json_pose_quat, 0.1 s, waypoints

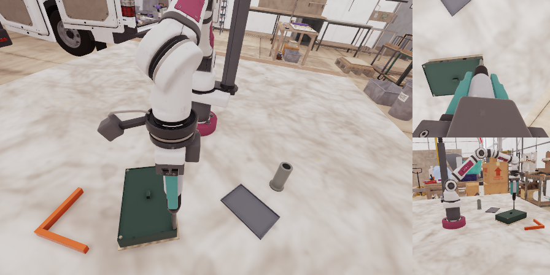R 492 76 948, -1 1 -100, 97 26 0, 34. Camera 697 155 1258, -78 -12 -62, -23 97 10
{"arm": {"position": [0.492, 0.076, 0.948], "rotation": [0.006, -0.608, -0.794, -0.002], "gripper": 0.034}}

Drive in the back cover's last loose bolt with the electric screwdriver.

{"arm": {"position": [0.493, 0.074, 0.945], "rotation": [0.007, -0.608, -0.794, -0.003], "gripper": 0.000}}
